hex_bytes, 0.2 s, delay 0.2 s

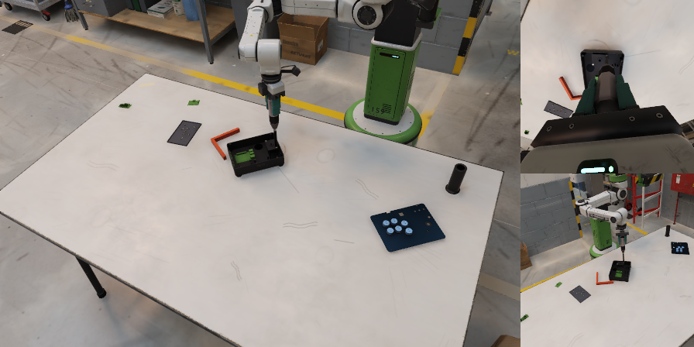R -35 897 1160, -2 100 -1, 46 0 -89, 33. Base. Camera 1897, -7 73 68, 100 9 0

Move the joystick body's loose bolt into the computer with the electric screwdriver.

7F680180C800800800FFF800800800
